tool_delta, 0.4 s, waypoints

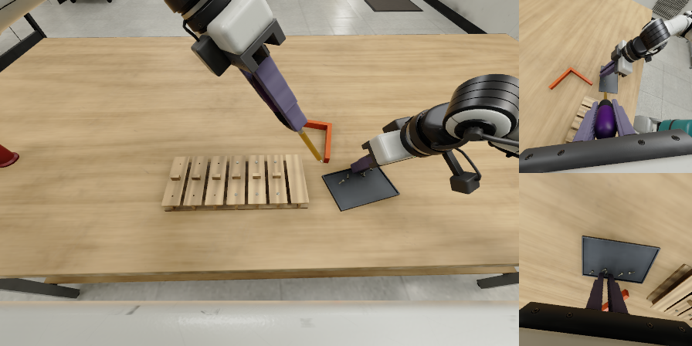R 240 403 303, -11 93 36, -96 0 -28, 10. L 47 218 263, 56 83 0, 44 -29 -85, 31. Base. Camera 423, 0 82 58, 100 0 0

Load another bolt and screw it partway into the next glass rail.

R501500502500500500496 L500500499500500500469 B500500500
